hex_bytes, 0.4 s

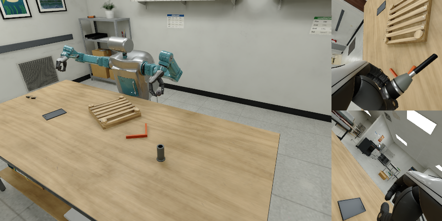R -840 499 1542, -8 90 -42, -16 -43 -89, 1, tips 18 35 106, 19 58 107, 6 44 74. L -52 514 1133, 27 91 -33, 96 -23 16, 26, tips 15 -27 124, 23 -68 125, 6 -67 125. Base. Camera 761, -1 49 87, 100 2 0

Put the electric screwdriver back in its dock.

800800800800800800FDF8008008008008008008008008005308968AE63A4B1619E2B800800800800800800800800800800800800
